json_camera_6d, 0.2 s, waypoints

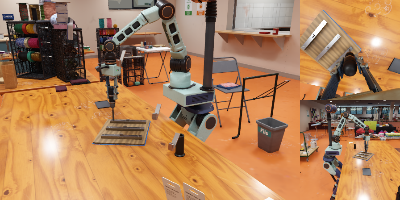R -216 -26 1510, 0 95 31, -82 -18 55, 35. Base. Camera 620, -2 -95 -31
{"arm": {"position": [-0.216, -0.026, 1.510], "rotation": [-0.576, 0.258, -0.776, -0.818, -0.178, 0.547], "gripper": 0.035}, "base": [0.000, 0.000, 0.000]}

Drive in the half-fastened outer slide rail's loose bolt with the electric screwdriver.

{"arm": {"position": [-0.216, -0.022, 1.511], "rotation": [-0.576, 0.257, -0.776, -0.817, -0.181, 0.547], "gripper": 0.025}, "base": [0.000, 0.000, 0.000]}
